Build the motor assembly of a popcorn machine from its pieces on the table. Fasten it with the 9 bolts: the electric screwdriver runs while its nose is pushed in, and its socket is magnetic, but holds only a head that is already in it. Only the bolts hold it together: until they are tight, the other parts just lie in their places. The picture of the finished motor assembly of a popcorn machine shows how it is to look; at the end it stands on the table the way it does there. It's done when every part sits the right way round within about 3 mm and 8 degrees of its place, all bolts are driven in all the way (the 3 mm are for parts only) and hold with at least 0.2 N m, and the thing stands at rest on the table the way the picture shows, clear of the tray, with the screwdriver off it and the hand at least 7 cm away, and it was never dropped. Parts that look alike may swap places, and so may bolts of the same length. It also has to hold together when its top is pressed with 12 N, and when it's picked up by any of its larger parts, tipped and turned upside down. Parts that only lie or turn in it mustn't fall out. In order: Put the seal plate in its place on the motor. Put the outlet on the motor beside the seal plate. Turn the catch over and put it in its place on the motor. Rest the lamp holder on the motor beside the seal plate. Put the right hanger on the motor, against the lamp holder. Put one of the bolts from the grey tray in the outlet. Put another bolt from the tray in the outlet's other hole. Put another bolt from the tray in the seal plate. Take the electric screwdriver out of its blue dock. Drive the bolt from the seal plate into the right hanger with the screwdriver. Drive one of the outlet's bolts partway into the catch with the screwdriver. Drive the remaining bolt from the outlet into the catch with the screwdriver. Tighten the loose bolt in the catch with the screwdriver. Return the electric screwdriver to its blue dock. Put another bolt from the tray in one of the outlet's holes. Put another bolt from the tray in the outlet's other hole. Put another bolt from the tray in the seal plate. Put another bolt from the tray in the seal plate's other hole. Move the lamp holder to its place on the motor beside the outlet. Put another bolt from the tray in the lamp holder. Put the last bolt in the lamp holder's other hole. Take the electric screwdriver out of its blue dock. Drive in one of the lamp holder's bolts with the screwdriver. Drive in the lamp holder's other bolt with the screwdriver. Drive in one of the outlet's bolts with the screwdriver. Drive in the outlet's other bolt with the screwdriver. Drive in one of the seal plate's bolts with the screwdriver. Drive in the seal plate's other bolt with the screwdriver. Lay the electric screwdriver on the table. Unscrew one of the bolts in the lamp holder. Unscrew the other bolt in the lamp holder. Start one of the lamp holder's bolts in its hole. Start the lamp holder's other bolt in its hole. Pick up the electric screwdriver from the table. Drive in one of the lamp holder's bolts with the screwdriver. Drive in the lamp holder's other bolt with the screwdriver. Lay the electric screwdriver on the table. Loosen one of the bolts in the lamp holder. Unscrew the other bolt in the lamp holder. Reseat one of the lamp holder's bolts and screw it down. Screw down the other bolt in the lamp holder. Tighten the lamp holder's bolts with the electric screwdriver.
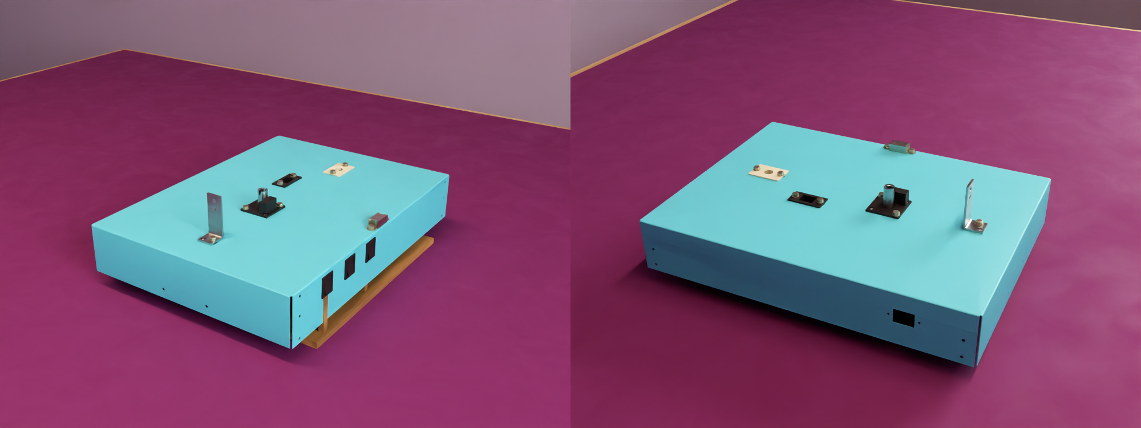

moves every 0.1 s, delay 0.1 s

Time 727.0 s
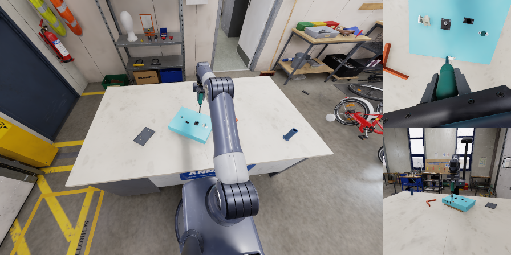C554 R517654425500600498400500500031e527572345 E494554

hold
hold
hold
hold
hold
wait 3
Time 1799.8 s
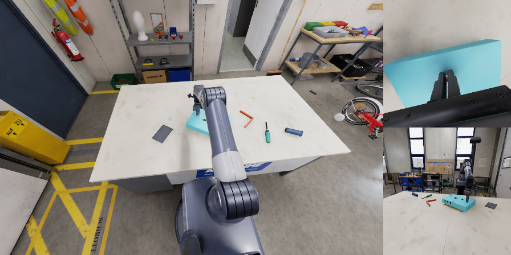C554 R507695426501600499530501595006e518592355 E494554

R500499499500451500500
R500499499500451500500
R500499499500451501500
R500499499500450501500
R500499499500450501500
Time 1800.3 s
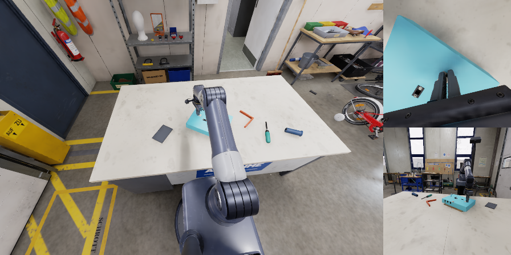C554 R507695426501600500442501581006e517592354 E494554

R500498499500450501500
R500498500499451500500
R500498500499450500500
R500498500500450501500
R500499500500451501500
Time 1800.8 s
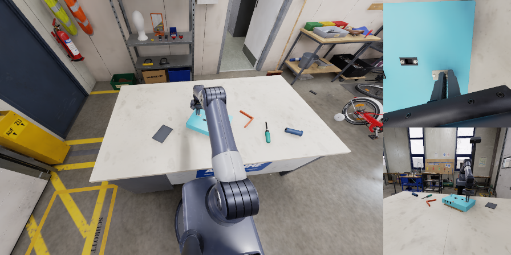C554 R507695426500600500400500499006e518592354 E494554

R500499500500450500500
R500499500500450500500
R500499500500451500500
R500499500500450500500
R500499500500450500500
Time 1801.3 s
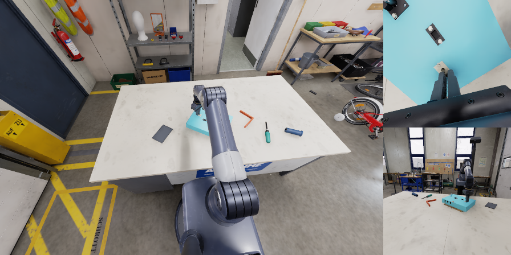C554 R508695426500600499443499418006e518592355 E494554

R501499500500450500500
R500499499500450500500
R500499499501451500500
R500499499501450500500
R500499499500456500500
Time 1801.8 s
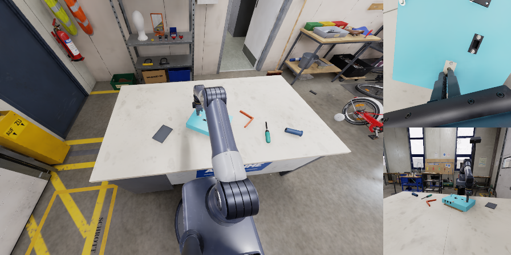C554 R507695426500600499533499406006e518592354 E494554

R500499499500475500500
hold
hold
hold
hold
